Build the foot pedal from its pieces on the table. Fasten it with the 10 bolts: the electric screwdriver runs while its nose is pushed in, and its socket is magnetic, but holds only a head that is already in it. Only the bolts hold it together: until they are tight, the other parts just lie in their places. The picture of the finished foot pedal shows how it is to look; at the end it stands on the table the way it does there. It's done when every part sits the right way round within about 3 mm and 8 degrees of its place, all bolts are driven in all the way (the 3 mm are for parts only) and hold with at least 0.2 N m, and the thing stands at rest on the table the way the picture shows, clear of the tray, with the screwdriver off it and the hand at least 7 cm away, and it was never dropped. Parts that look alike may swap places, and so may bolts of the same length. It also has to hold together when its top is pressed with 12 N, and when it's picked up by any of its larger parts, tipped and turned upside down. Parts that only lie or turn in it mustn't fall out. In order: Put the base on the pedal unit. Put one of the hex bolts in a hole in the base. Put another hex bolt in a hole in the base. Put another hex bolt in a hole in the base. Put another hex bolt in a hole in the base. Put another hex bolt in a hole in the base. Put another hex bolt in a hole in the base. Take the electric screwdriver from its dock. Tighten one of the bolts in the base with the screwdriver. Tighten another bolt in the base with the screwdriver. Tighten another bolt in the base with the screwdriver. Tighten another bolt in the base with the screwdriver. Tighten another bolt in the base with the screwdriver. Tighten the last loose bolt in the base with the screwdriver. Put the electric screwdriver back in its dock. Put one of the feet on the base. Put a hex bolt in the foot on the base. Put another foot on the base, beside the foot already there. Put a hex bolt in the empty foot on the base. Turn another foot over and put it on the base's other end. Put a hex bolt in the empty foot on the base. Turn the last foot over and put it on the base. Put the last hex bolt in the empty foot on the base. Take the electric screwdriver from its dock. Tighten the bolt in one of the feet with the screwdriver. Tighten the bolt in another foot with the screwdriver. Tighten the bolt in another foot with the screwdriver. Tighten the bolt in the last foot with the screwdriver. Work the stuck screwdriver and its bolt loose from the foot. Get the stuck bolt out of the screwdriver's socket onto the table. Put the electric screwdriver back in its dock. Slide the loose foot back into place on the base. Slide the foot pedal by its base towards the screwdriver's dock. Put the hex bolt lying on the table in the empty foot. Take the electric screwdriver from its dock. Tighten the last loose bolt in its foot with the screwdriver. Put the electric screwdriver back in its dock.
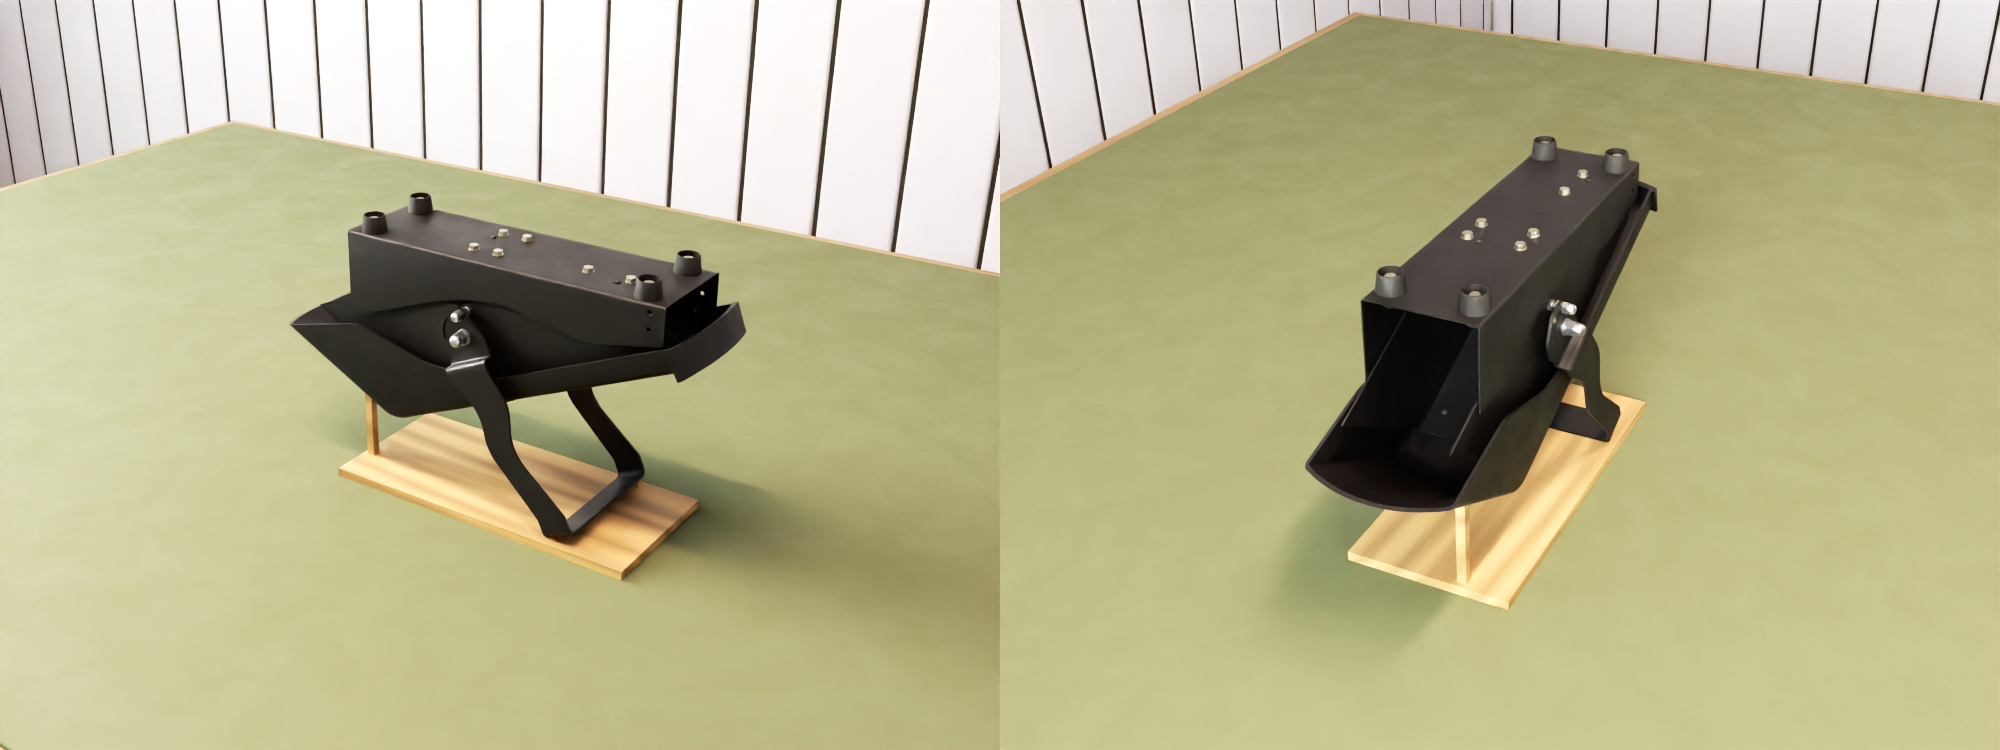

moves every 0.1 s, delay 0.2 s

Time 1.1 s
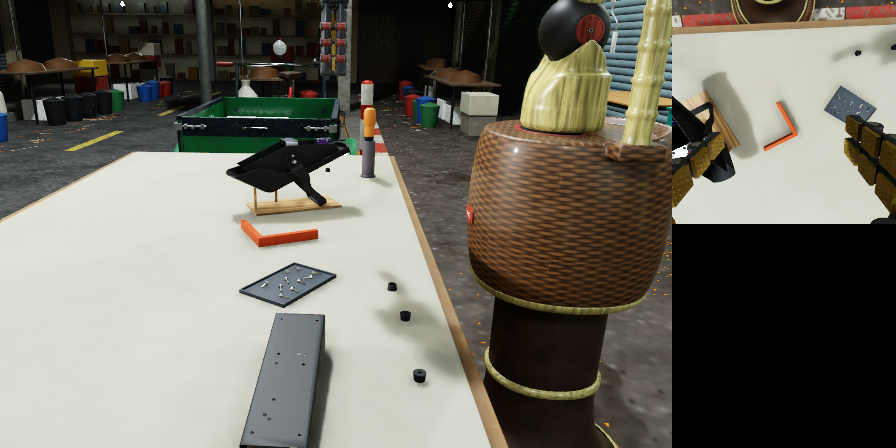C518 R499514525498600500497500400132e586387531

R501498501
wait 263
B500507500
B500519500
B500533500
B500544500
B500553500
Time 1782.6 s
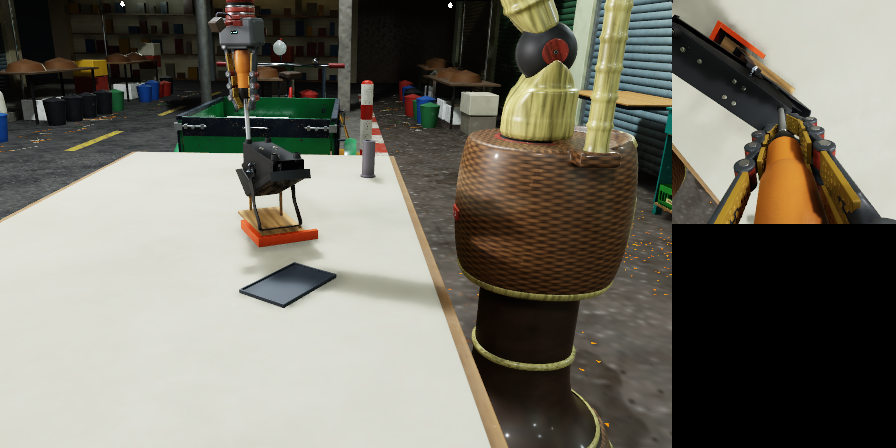C518 R450533571503600503411501546025e544421570

hold
hold
hold
hold
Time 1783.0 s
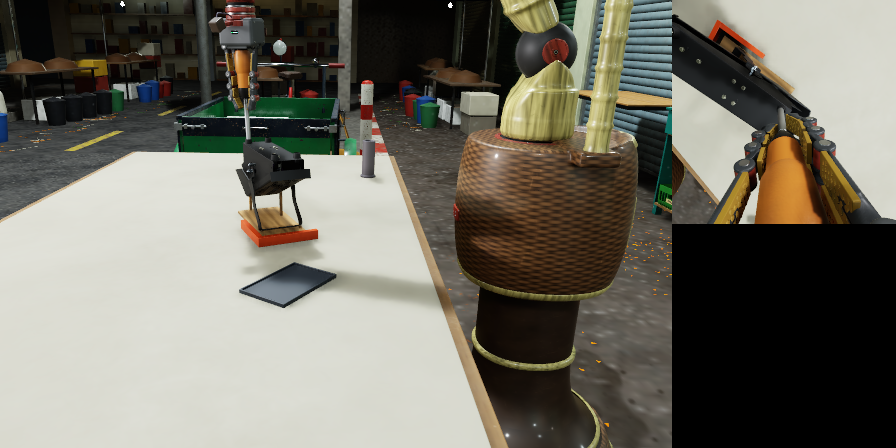C518 R450533571503600503411501546025e544421570

hold
hold
hold
hold
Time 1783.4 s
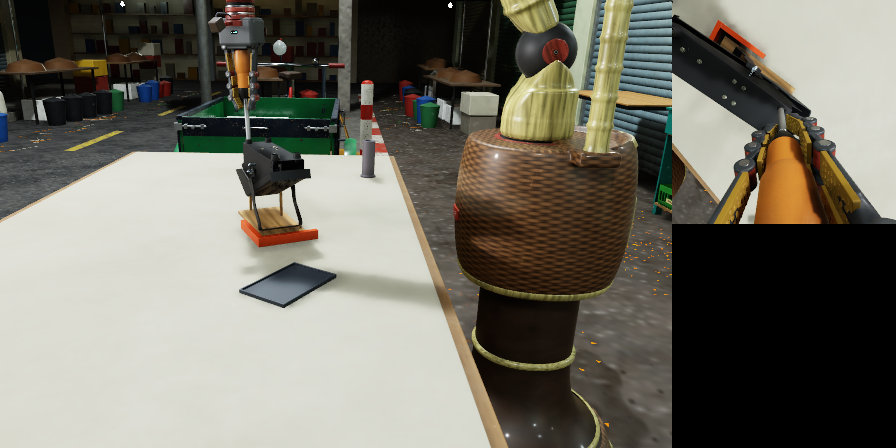C518 R450533571503600503411501546025e544421570

hold
hold
hold
hold
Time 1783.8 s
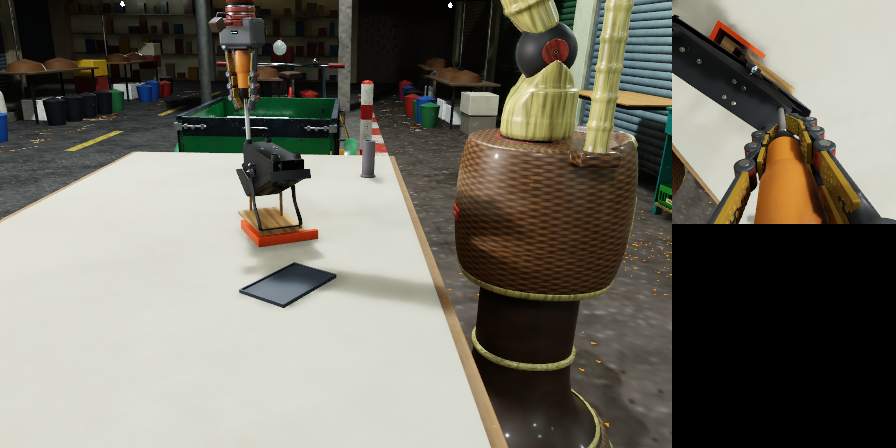C518 R450533571503600503411501546025e544421570

hold
hold
hold
hold
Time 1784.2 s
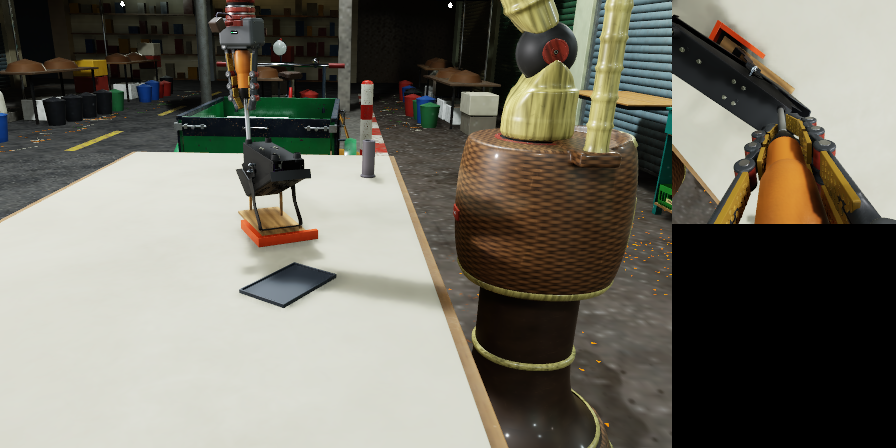C518 R450533571503600503411501546025e544421570

hold
hold
hold
hold
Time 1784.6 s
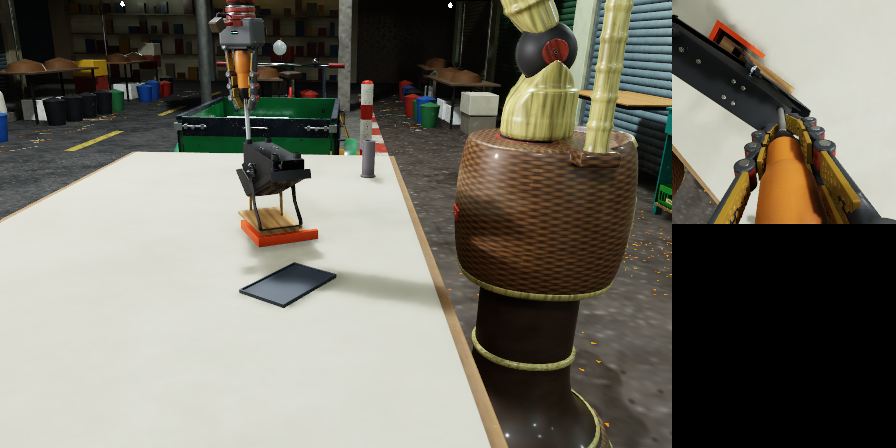C518 R450533571503600503411501546025e544421570

hold
hold
hold
hold
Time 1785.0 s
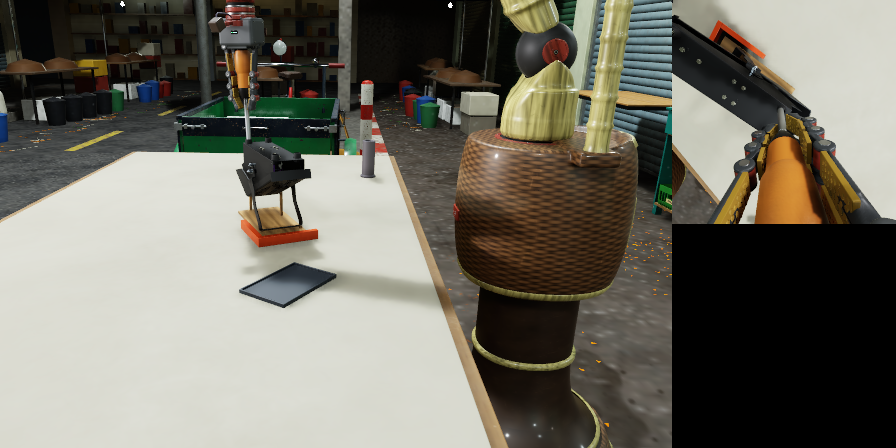C518 R450533571502600503411501546025e544421570

hold
hold
hold
hold
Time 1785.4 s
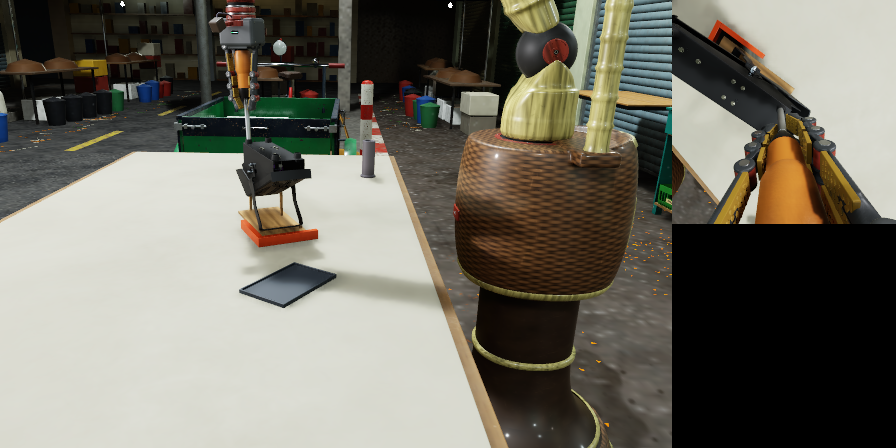C518 R450533571502600503411501546025e544421570

hold
hold
hold
hold
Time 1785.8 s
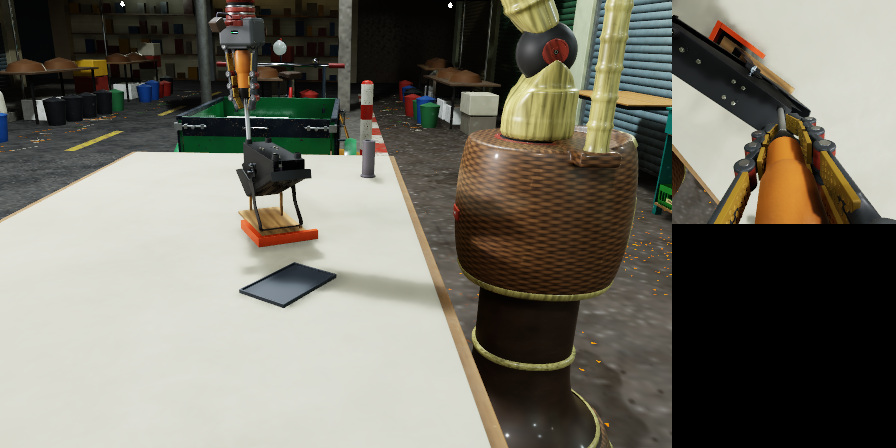C518 R450533571502600503411501546025e544421570

hold
hold
hold
hold
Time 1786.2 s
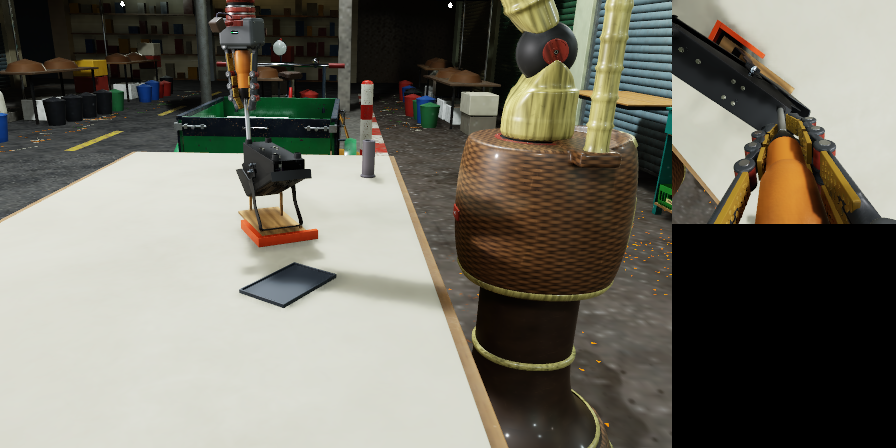C518 R450533571502600503411501546025e544421570

hold
hold
R501500501503500503500
hold
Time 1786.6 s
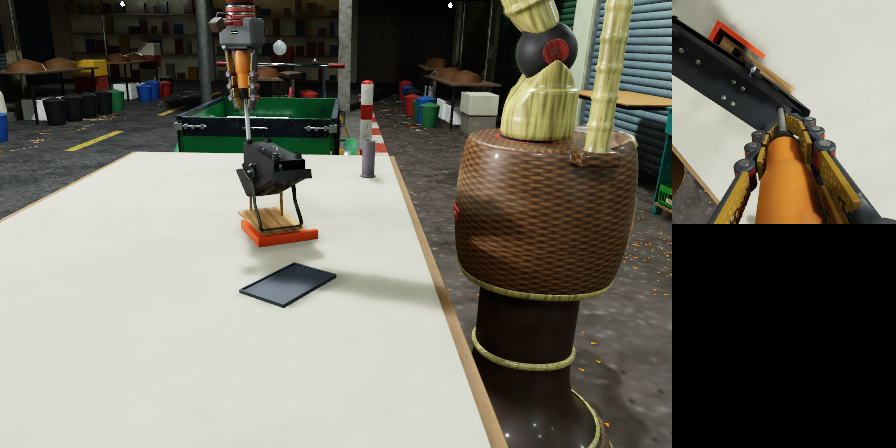C518 R450533571503600503411501546025e544421570

R501500501504500504500
R501500500
R501500500505500504500
R501500500
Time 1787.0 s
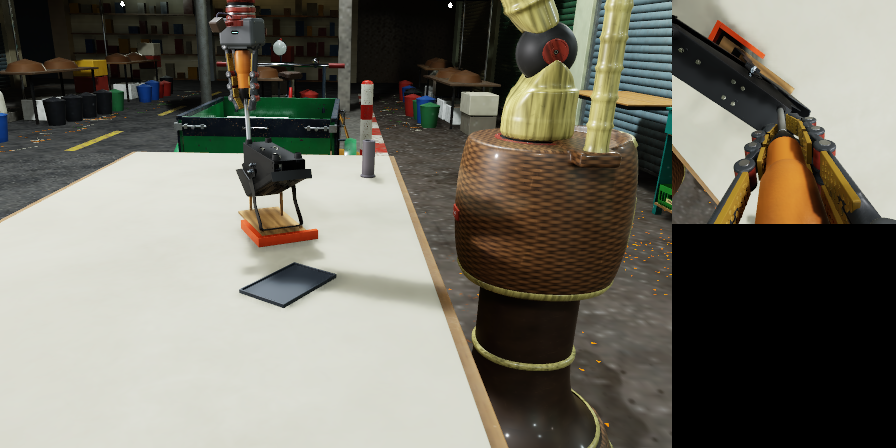C518 R450533571502600503411500546025e544420570

R501500500504500504500
hold
hold
hold
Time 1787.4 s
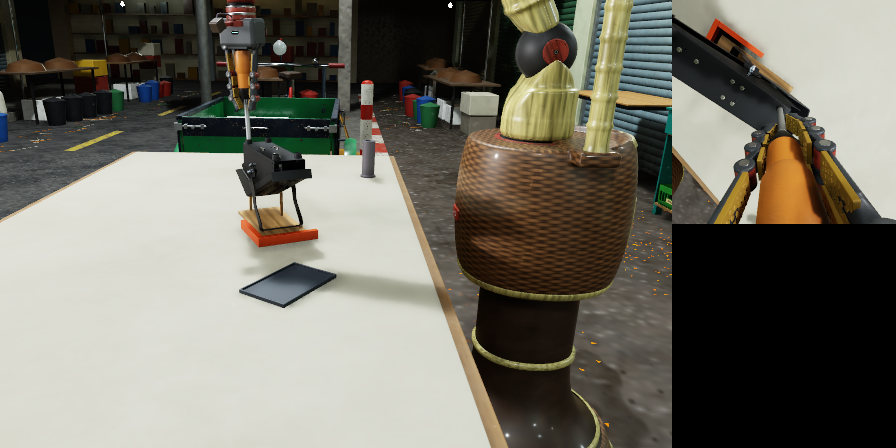C518 R450533571502600505411499546025e544420570

hold
hold
hold
hold
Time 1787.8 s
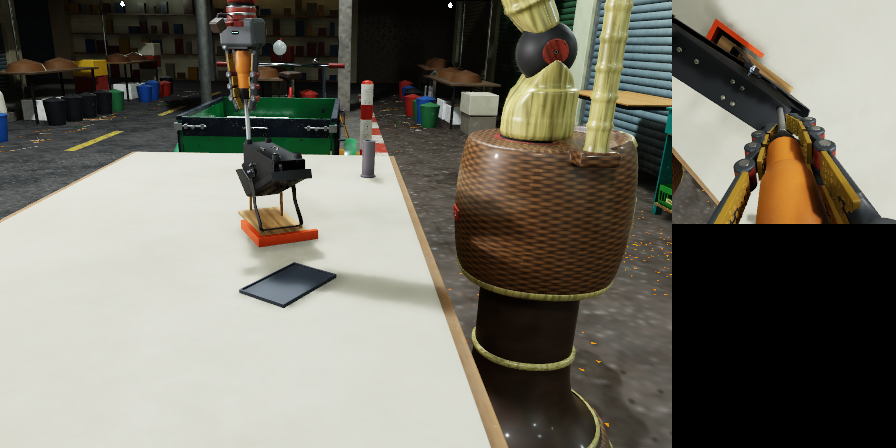C518 R450533571502600505411499546025e545420570

hold
hold
hold
hold
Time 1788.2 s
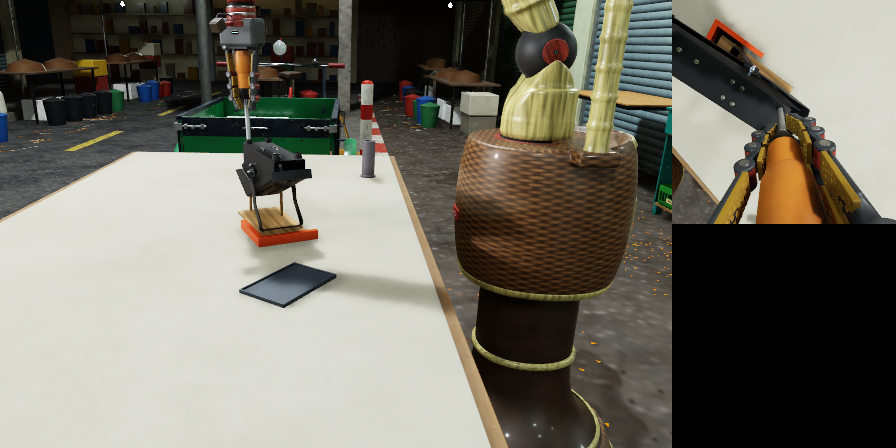C518 R450533571502600505411499546025e545420570

R501499500
hold
hold
hold
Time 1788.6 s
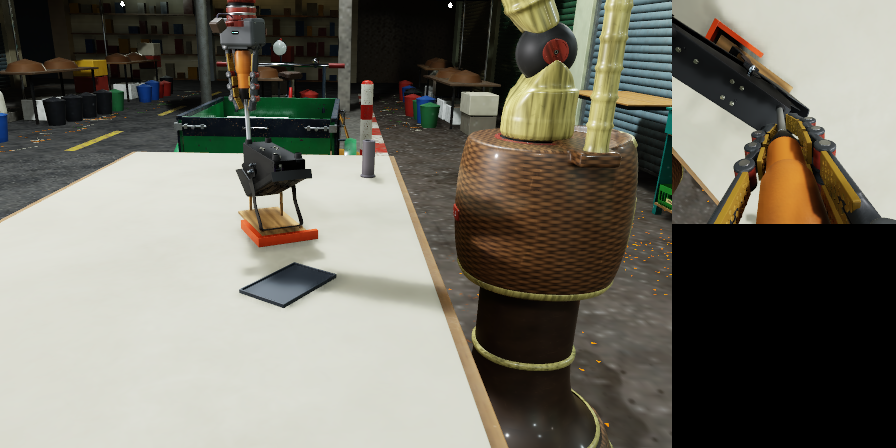C518 R450533571501600505411499546025e545420569

hold
hold
hold
hold
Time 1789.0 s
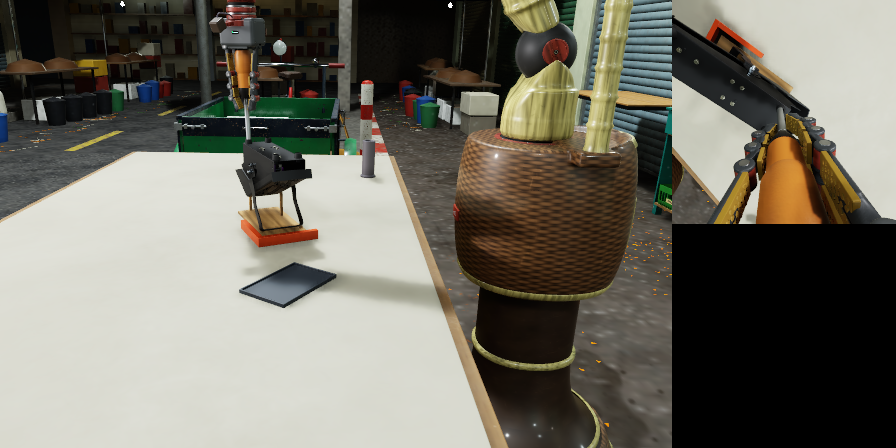C518 R450533571502600505411499546025e545420570

hold
hold
hold
R501500501
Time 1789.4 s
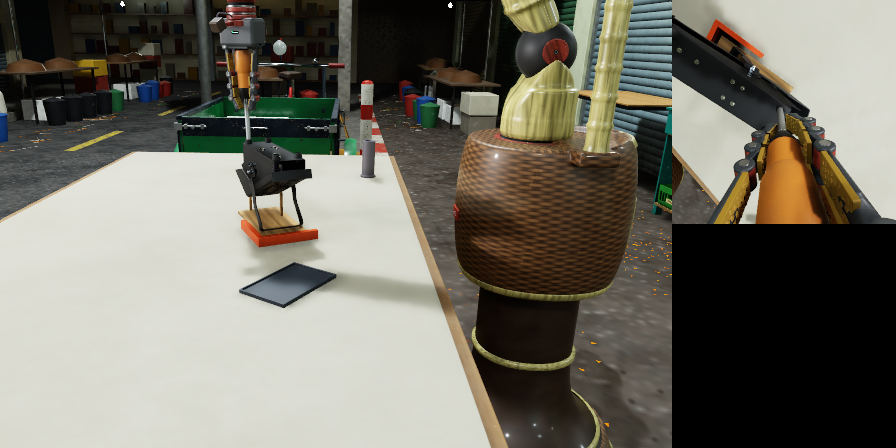C518 R450533571502600505411499546025e545420570

hold
hold
hold
hold
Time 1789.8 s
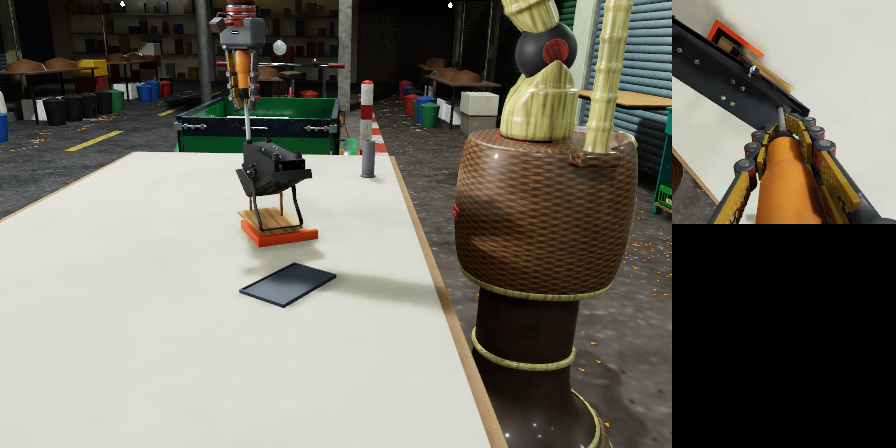C518 R450533571502600504411499546025e545420570

hold
hold
hold
hold
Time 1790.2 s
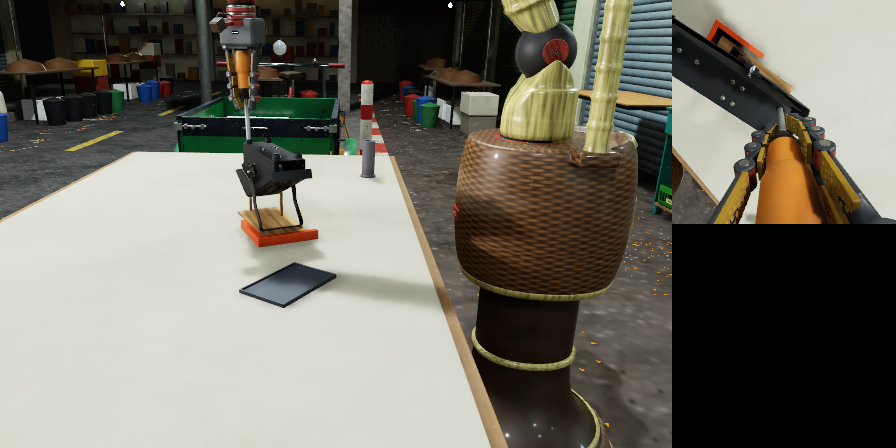C518 R450533571502600504411499546025e545420570

hold
R501500501505500504500
R502500500
R502500500506500505500
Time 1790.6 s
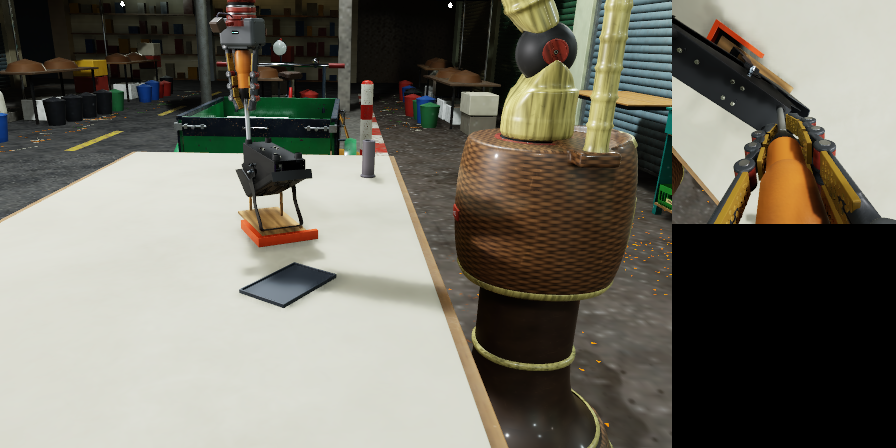C518 R450533571502600504411499546025e545420570

hold
R502499500506500505500
R502500500506500505500
hold
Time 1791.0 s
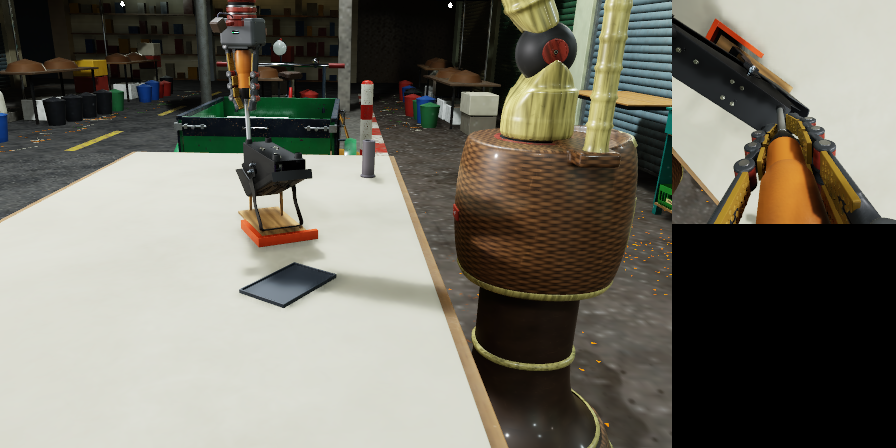C518 R450533570501600505411498546025e545420569

hold
hold
hold
hold
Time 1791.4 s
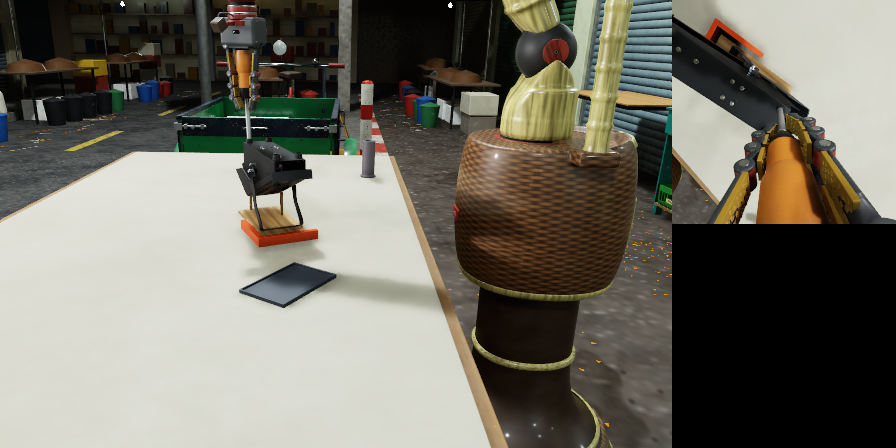C518 R451533570501600506411498546025e545419569

hold
hold
hold
hold
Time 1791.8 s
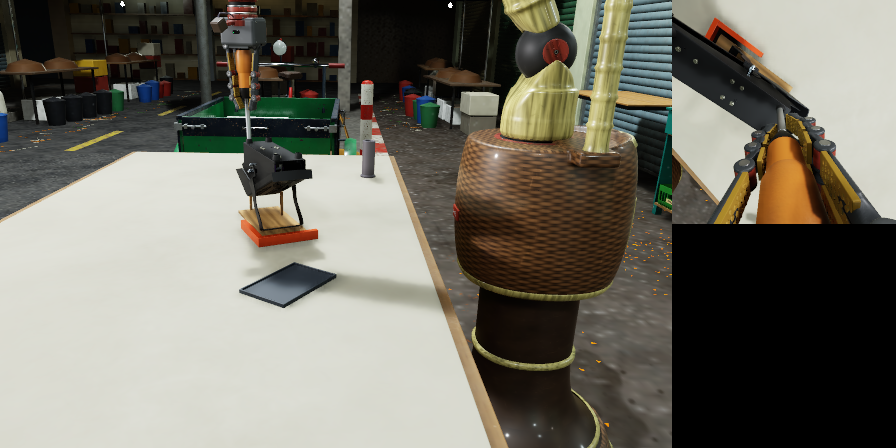C518 R451533570501600506411498545025e546419569

hold
hold
hold
hold
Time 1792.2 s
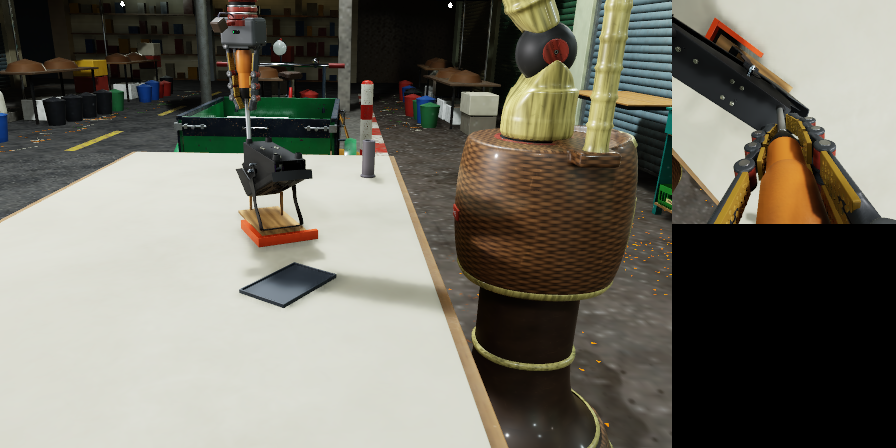C518 R451533570501600506411498545025e546419569

R501500501
hold
hold
hold
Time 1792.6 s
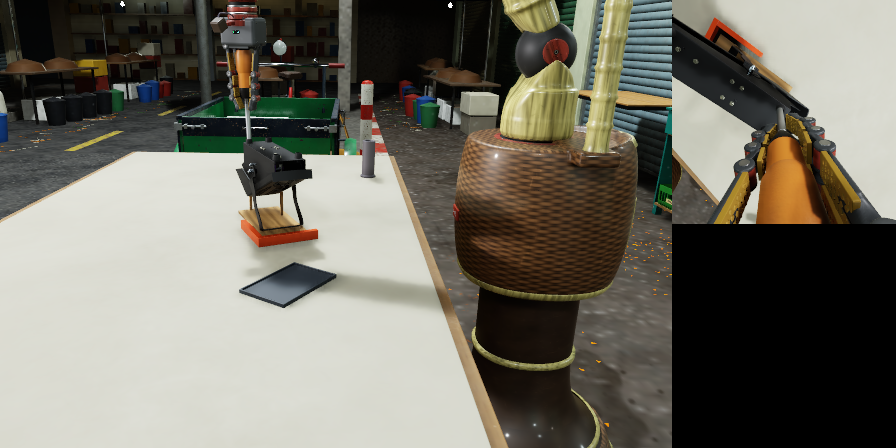C518 R451533570501600506411498545025e546419569

hold
hold
hold
hold
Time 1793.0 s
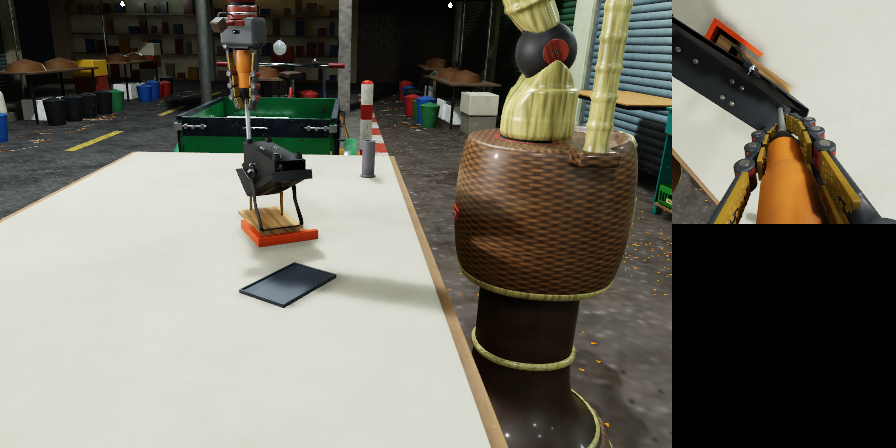C518 R451533570501600506411498545025e546419569

hold
hold
hold
hold
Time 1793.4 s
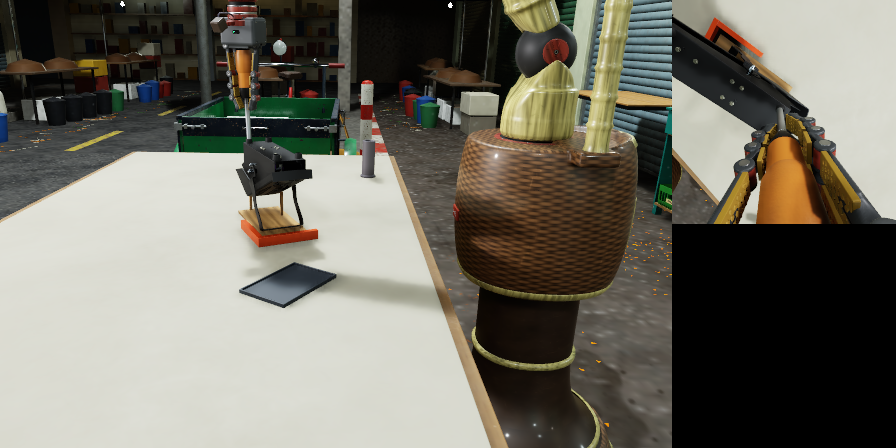C518 R451533570501600506411498546025e546419569

hold
hold
hold
hold
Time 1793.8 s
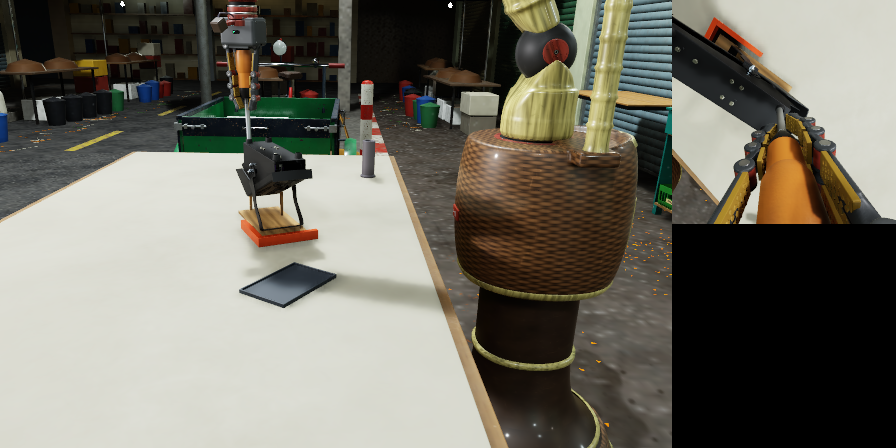C518 R451533570500600507411497546025e546419569

hold
hold
R501501501505501505500
R501501501506501505500
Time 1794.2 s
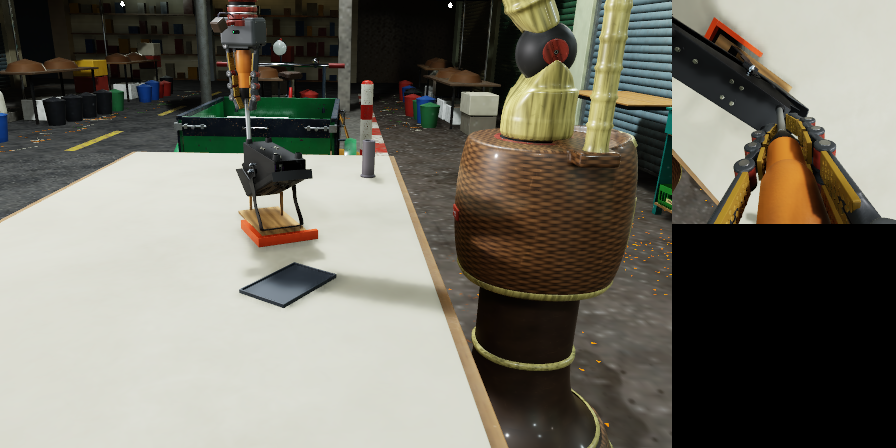C518 R451533570501600506411498545025e546419569

R501501500507500506500
R501500500
R500500501507500506500
R500501502507501506500
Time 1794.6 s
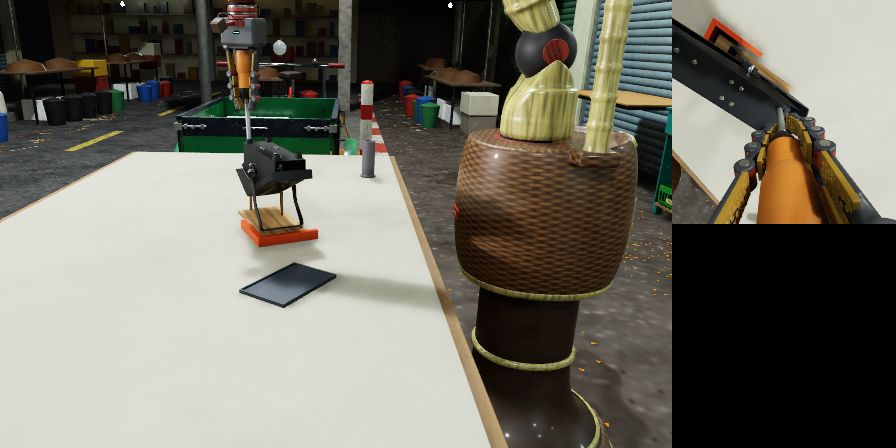C518 R451533570500600507411497546025e546419569

R500501502
hold
R501500500507500505500
hold
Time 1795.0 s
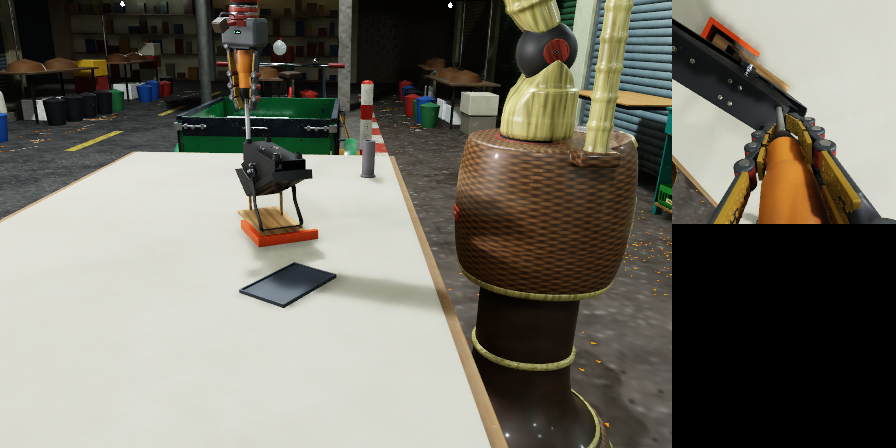C518 R451533570498600508411495546025e546419568

R501501501
hold
hold
hold
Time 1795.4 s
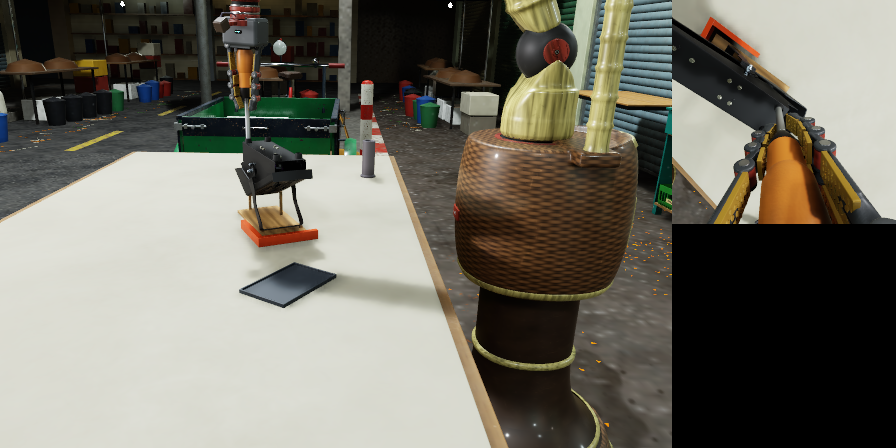C518 R450533570496600509411493545025e548418568

hold
hold
hold
hold
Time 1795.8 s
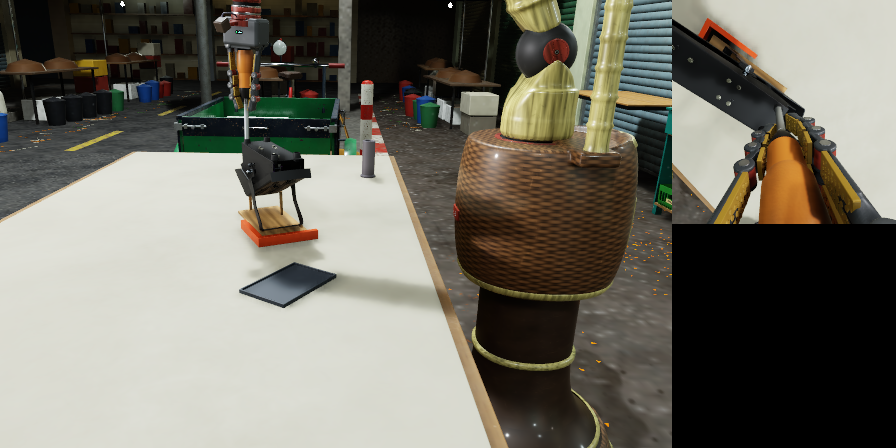C518 R450533570495600508411492545025e548418568

hold
hold
hold
hold
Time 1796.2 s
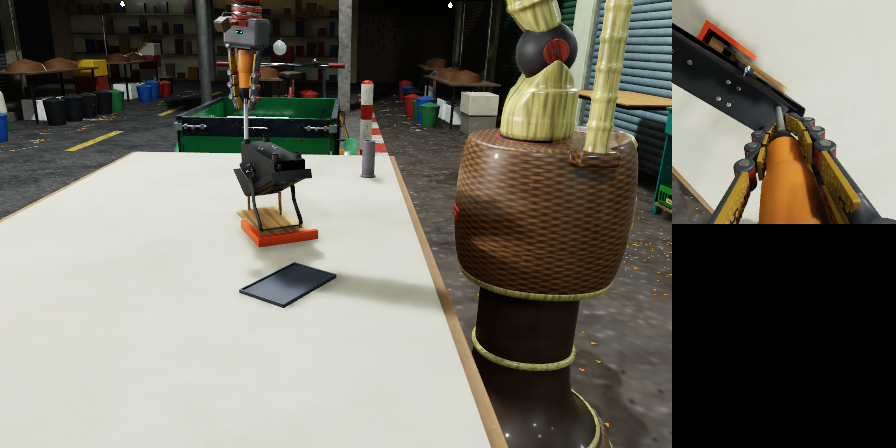C518 R450533570495600508411492546025e548418568

hold
R502500499504500501500
hold
hold
